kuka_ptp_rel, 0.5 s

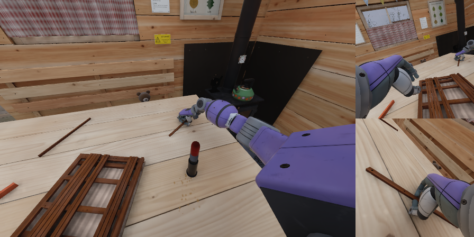R joints 70 49 -33 54 79 -47 -34, 620 -435 -5, 6 2 -100, 96 27 7, 2, tips 18 34 104, 19 60 106, 6 44 71, -10 41 63. L joints 27 56 21 117 98 -61 -9, 468 272 231, 19 -52 -83, -82 38 -43, 22, tips 15 -29 124, 24 -65 125, 6 -65 126, -10 -40 66. Torso joints 381. Base. Head -37 39. Camera 170 -51 512, 63 -47 -62, -60 -80 0

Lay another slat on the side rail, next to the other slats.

R: PTP_REL {A1 0.18, A2 -0.85, A3 0.01, A4 -1.41, A5 0.10, A6 0.39, A7 -1.03}
R: GRIP(0.0)
R: SET_thumb({thumb_x 0.6, thumb_y 4.9, thumb_z -1.2})
R: SET_index({index_x 0.6, index_y -4.5, index_z -0.1})
R: SET_middle({middle_x 0.1, middle_y 0.0, middle_z -3.8})
R: SET_ring({ring_x 0.0, ring_y 1.0, ring_z -3.9})
L: PTP_REL {A1 0.23, A2 0.07, A3 -0.30, A4 -0.11, A5 -0.06, A6 0.07, A7 0.05}
L: GRIP(21.6)
